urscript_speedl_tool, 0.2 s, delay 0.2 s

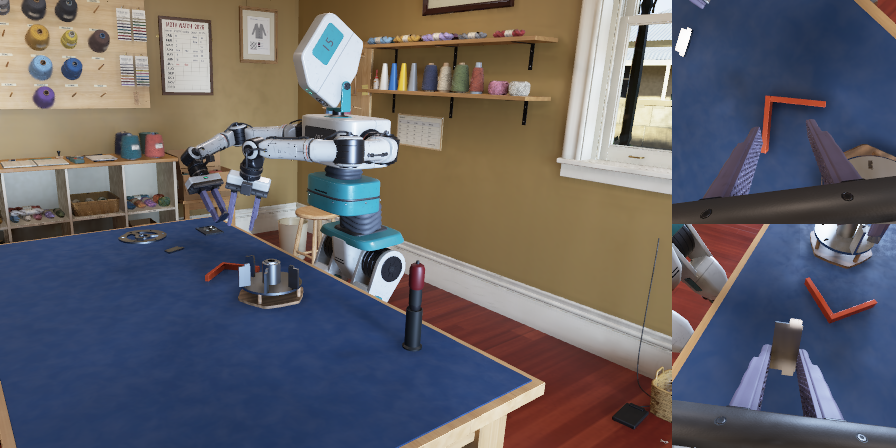R -403 488 1892, 49 76 -43, -68 3 -73, 32. L -291 450 1658, -22 95 21, 98 22 2, 58. Base. Camera 622, 1 26 97, 100 -3 0

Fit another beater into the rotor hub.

speedl(in_tool([0.002, 0.008, -0.005, -0.01, 0.05, -0.01]), a=5) # right
rq_move(210) # right
speedl(in_tool([0.227, -0.030, 0.070, 0.30, 0.48, -1.04]), a=5) # left
rq_move(140) # left
set_base([0.000, 0.000, 0.00])
